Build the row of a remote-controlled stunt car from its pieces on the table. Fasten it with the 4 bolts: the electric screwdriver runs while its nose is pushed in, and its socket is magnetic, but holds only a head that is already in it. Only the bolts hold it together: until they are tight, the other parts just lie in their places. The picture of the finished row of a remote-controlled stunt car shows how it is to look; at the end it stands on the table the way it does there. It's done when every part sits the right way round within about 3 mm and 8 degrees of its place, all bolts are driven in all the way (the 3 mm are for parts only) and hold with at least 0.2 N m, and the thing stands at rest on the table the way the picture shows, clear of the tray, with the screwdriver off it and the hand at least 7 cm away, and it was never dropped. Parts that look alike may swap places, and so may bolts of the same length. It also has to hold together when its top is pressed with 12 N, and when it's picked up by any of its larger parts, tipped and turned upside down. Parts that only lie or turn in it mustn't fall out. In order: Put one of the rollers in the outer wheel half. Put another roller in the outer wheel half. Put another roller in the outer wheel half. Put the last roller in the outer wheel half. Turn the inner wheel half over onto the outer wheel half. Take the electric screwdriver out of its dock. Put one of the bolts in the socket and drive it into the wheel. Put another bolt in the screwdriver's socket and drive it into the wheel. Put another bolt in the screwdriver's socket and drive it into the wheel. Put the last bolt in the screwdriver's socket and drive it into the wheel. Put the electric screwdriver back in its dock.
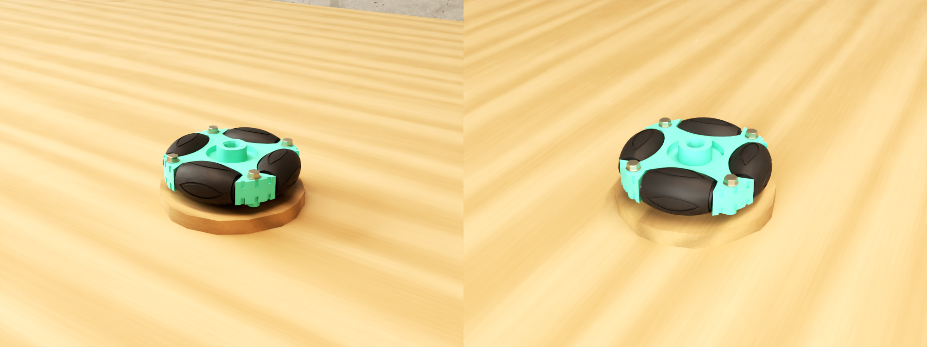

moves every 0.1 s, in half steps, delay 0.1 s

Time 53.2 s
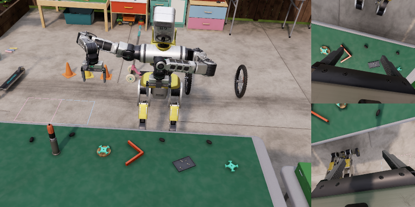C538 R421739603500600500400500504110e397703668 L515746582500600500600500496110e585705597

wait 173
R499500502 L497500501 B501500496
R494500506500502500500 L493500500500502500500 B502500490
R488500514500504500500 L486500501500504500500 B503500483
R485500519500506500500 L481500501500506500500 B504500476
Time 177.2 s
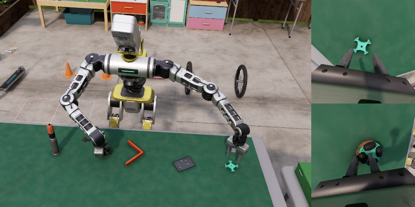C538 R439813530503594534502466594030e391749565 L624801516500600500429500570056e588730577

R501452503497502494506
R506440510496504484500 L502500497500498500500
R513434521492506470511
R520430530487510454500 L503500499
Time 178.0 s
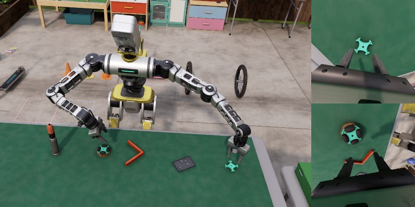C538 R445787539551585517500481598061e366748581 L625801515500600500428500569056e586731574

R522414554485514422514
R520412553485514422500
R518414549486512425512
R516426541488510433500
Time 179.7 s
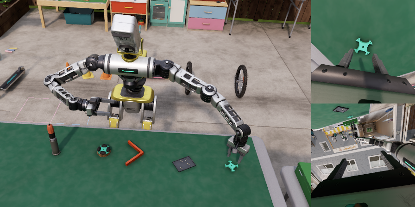C538 R452753560600500491509500600100e351756621 L625801515500600500428500569056e586731574

R500526500e500528500 L500526500e500526500
R500542500e498546499 L500540500e502544504
R501548498e498554496 L500548500e503552502
R500548500e498554496 L500550500e502550501
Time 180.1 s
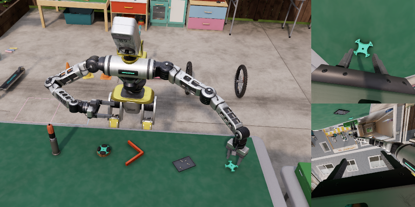C538 R452759560600500491509500600100e351761621 L625807515500600500428500569056e586737574

R500546500e497550498 L500546500e503546499
R500536500e495540497 L501534498e503536499
R500518500 L501518498
hold
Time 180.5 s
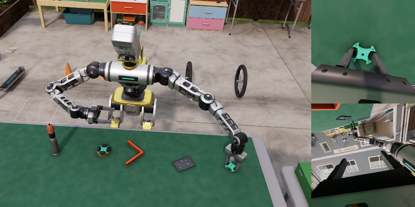C538 R452769560600500491509500600100e351772621 L625817515500600500428500569056e586747574

hold
hold
R500502500
hold
hold
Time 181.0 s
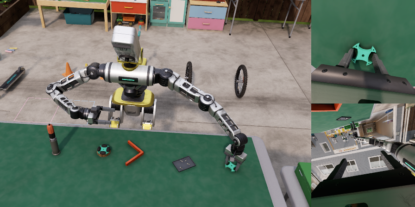C538 R452769560600500491509500600100e351771621 L625817515500600500428500569056e586747574

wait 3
L500500500501500498495
hold
L500500500500500500495
hold
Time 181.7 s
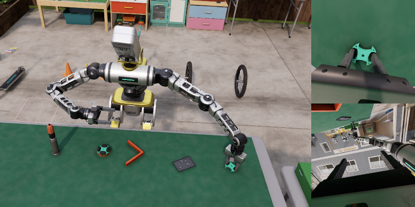C538 R452769560600500491509500600100e351772621 L625817515501600501428500569046e586747574

L500500500500500500495
hold
L500500500500500500495
hold
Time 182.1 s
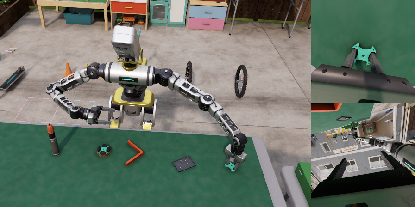C538 R452769560600500491509500600100e351772621 L625817515501600500428500569038e586747574

L500500500500500500495
hold
L500500500500500500495
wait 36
L500498500
R500498500 L499488502
R498494499 L499476502
R500492500 L498460503
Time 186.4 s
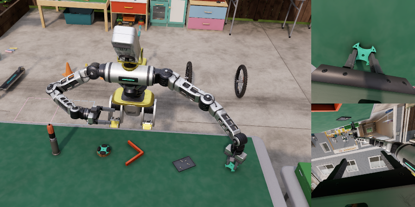C538 R452769560600500491509500600100e351771621 L625816515501600500428500569037e586747574

L493452505501500503500
R500498500 L479450509500500507500
L459452511500500512500
L438462515502502517500
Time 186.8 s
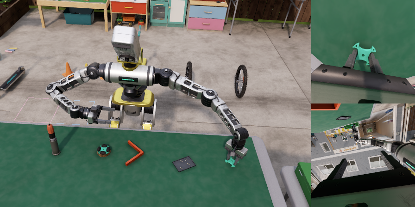C538 R452768560600500491509500600100e351771621 L623807516498600501428499569037e590742579

L421472517501502522500
L408482519502502524500
L400486521503502527500
L398486525502502529500
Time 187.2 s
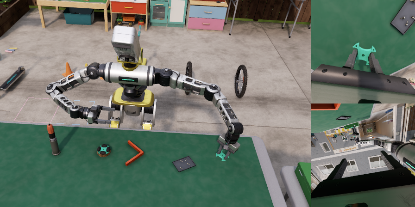C538 R452768560600500491509500600100e351771621 L606800520484599501430488570037e595739588

L400482526502502529500
L402480522502502529500
L403482520502502529500
L405480521502500529500
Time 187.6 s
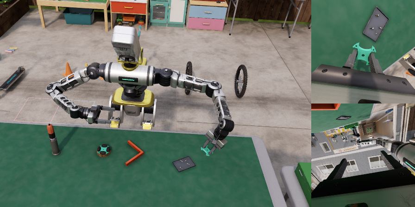C538 R452768560600500491509500600100e351771621 L585796526464593503435473571037e598739595

L404478523502500529500
L405478524502502529500
L406476522501502531500
L404480523501502531500
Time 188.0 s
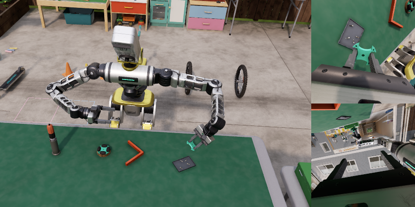C538 R452768560600500491509500600100e351771621 L564791531446584505443459571037e599738600

L401482524500502528500
L404480523500500528500
L406478522502500529500
L408480523500502528500
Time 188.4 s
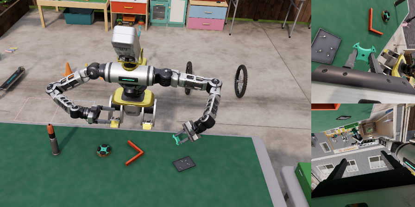C538 R452768560600500491509500600100e351771621 L542787537430571506454447571037e600739602

L406482522500502528500
L404480523500500528500
L404476523500500528500
L404476526500500528500e495502481
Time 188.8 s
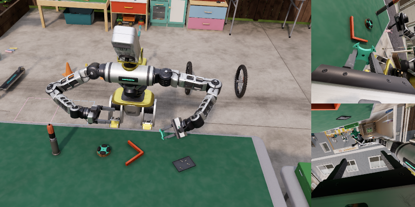C538 R452768560600500491509500600100e351771621 L521783542416554508467438571037e600740601

L403478528500500528500
L406476527500500528500
L408476523500500528500
L408476523498500527500e484520456
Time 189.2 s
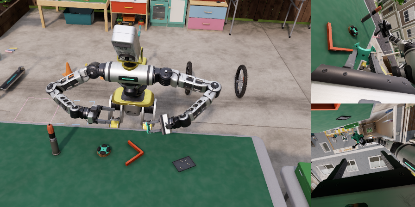C538 R452768560600500491509500600100e351770621 L500777549407536508480432571037e598742596

L407478525498500527500
L410476524501500526500
L416476526501500526500
L427478523499500522500
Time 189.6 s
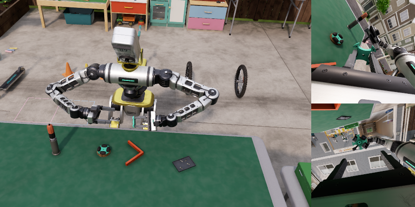C538 R452768560600500490510500600100e351772620 L480772555402516509495429571037e594747586

L441484519498500520500
L458488513499500513500
L474492508500500507500
L488496505500500504500
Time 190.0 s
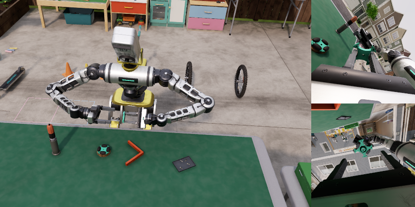C538 R452768560600500491509500600100e351772620 L466768559400502509505430571037e587756579

hold
hold
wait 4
R502500501
R509498501
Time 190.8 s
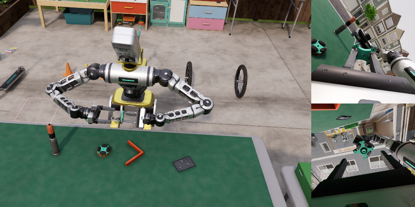C538 R452768560600500491509500600100e351772620 L465768560400500509507430571037e587758578

R521498500
R533500498
R540500495500502500500
R540500495
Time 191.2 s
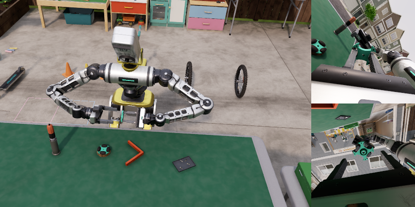C538 R456768560600500491509500600100e352774617 L465768560400500509507430571037e587758578

R536500498
R530500501
R521500500
R514500499
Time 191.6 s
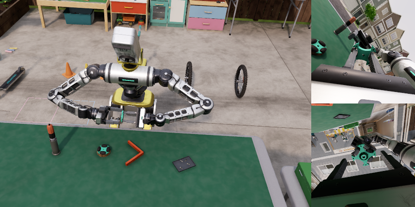C538 R464768559599500490510500599100e356777612 L465768560400500509507430571037e587758578

R507502500
R503502499
hold
hold
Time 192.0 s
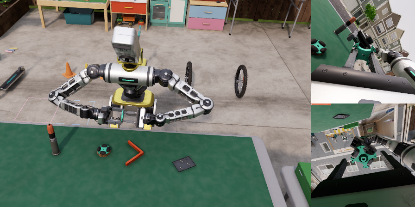C538 R466768559599500490510500599100e357777610 L465768560400500509507430571037e587758578

hold
R500500500502500501494
hold
R500500500500500500494
hold
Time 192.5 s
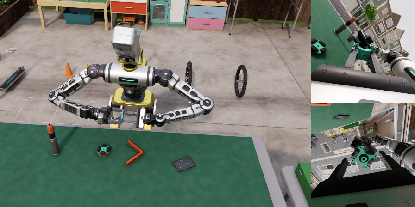C538 R466768559599501490510499599088e356777610 L465768560400500509507430571037e587758578

R500500500500500500494
hold
R500500500500500500494
hold
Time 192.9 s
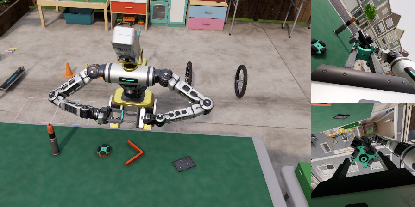C538 R466768559599501490510499599076e356777610 L465768560400500509507430571037e587758578

R500500500500500500494
hold
R500500500500500500494
hold
R500500500500500500494
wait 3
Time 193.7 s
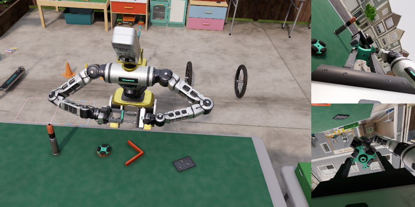C538 R466768559600501490510499600073e356777610 L465768560400500509506430571037e587758578

hold
L500500500500500500515
hold
hold
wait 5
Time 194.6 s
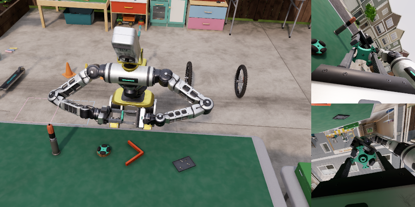C538 R466768559600501490510499600073e356777610 L465768560400500509506430571052e587758579

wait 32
L504502500
L510502499
L524502495
L540500495
R498500499 L554500494501500498500
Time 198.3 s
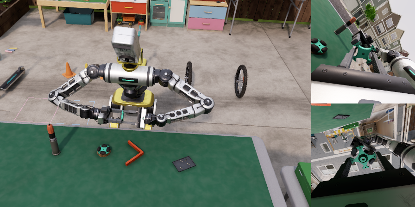C538 R466768559600501490510499600073e356777610 L467768559400500509506430571052e588757581

R498502499501500503500 L562504492500500496500
R495508497506500510500 L568510486499500490505
R489516491511502520500 L571518481499502481500
R481528485519502536500 L575532474499502469507
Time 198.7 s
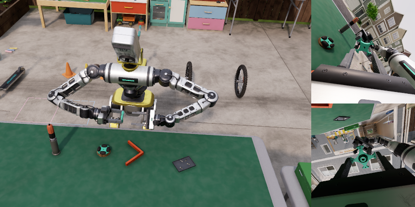C538 R466769559599504490510498599073e355775609 L481769557400504508503430571056e595751590

R472538477528504551500 L579544467499500458500
R461546471533510563500 L582550462498500451507
R451552469535514568500 L584552458498500448500
R446554465534520573500 L586552455497498445507
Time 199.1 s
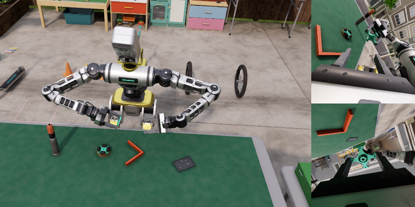C538 R460777554591541491517483597073e351761601 L498778550406533509483433572070e598744596

R446550462532524573500 L588552456497498445500
R445546464529528574500 L589554457497500445506
R444544470524530574500 L591554458497500445500
R446542474520530569500 L593550459497498445507
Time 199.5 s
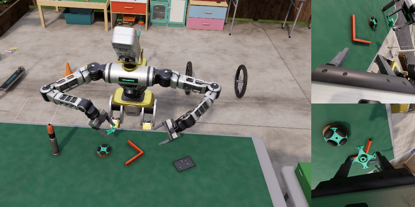C538 R447788547554584494545476586073e357752587 L518790540427568507457447573083e598742595

R453542478514528564500 L595548460497498445500e491492476
R463540481510522552500 L593548459497500445507
R474536485505516535500 L593552459497500445500
R485530494502508520500 L586548459497498450507
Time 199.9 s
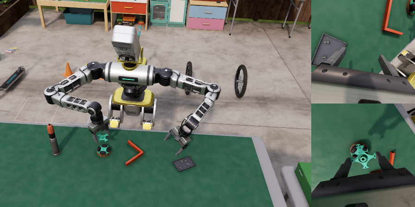C538 R436798541506600499571496571073e369746573 L542802529466594503437475574097e595741589

R496518500 L575536465496500454500
R501512503501500503500 L556528475498500464500
R501506503 L535520483498500476500e492498482
L519512490498502487500
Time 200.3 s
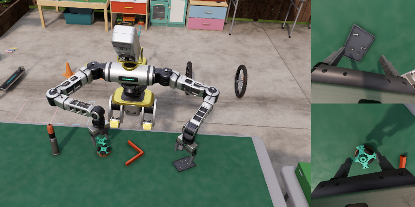C538 R434802541499600500572501569073e370747572 L556808522494600501432495573104e593742584

L505504496499502495500
hold
hold
hold
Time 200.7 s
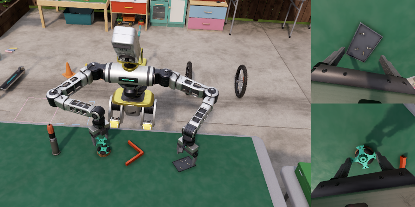C538 R434802541499600500572501569073e370748572 L559810521500600500432500573104e592742583

hold
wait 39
R504504498
R507510492
R510516487
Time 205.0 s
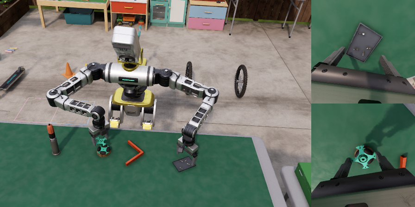C538 R435802540499600500572501569073e370748572 L558810521500600500432500573104e592742583

R512520486499502497500
R513522485
R512522484
R508522491
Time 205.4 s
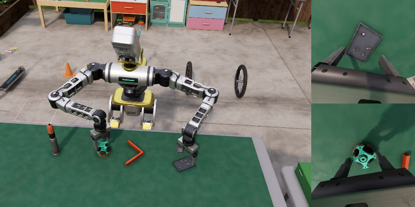C538 R437806537501600500573500568073e373750570 L558810521500600500432500573104e592742583

R504520498
R499514497
R499506497
R500502500
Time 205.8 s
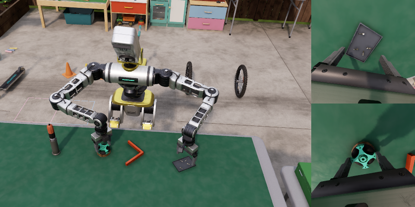C538 R438810536501600500573500568073e374752570 L558810521500600500432500573104e592742583

hold
hold
R500500500
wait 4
R502500501
R503500502
R503500502
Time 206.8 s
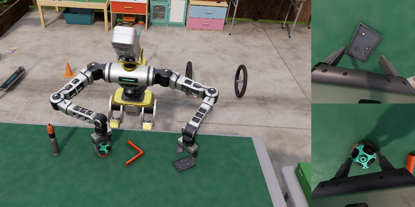C538 R438811536501600500573500568073e374752570 L558810521500600500432500573104e592742583

hold
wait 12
R500502500 L500502500
R500508500 L500508500
R500516500 L500516500e500516500
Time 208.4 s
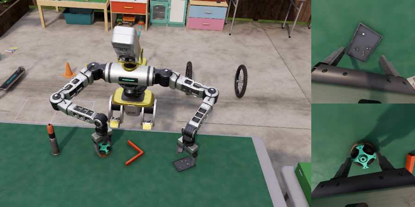C538 R439811536501600500573500568073e374752569 L558810521500600500432500573104e592742583

R500514500 L500514500
hold
hold
hold
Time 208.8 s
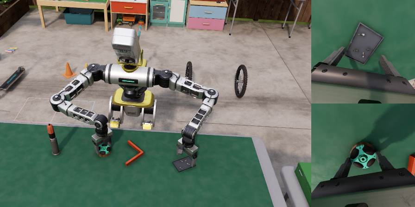C538 R439813536500600500573500568073e374754569 L558812521500600500432500573104e592744583

hold
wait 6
R500500500500500500519
hold
hold
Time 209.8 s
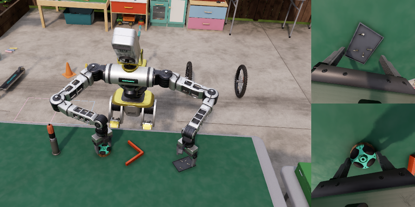C538 R439813536500600499573500568091e374754569 L558812521500600500432500573104e592744583

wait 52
R500492500
R500480500
R497462501500498500500
R491448499500494500500
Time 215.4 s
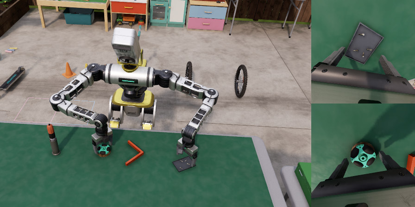C538 R439811536500600500573500568092e374753569 L558812521500600500432500573104e592744583

R477440500500486500500
R461436500500478500496
R441440498502466501500
R428446498502456501500
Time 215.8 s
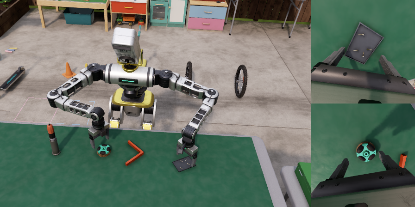C538 R434798536501600499566500576088e370747571 L558812521500600500432500573104e592744583

R421450496500452500500
R417448496499450502494
R418448499499450502500
R419450500502448501500
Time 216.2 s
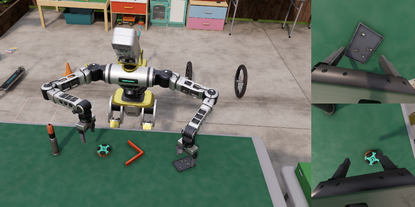C538 R416786536500600499535501594082e360741580 L558812521500600500432500573104e592744583

R417452503502448501500
R415450504500448500494
R414450501500450500500
R416450498501450503494
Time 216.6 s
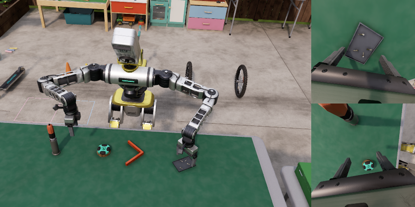C538 R398775537501600499496501600076e353738591 L558812521500600500432500573104e592744583

R418452490501448503500
R424454484500450500500e494480515
R434460483500456500500e497472510
R443466483499462502500
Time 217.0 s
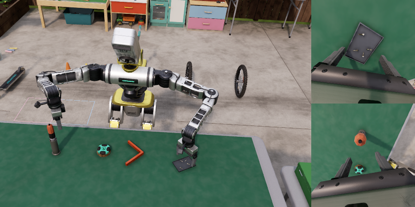C538 R380764535501600500459501591070e350734596 L558813521500600500432500573104e592744583

R460476486499474502500
R474484490502484501500e503486499
R487490495
hold
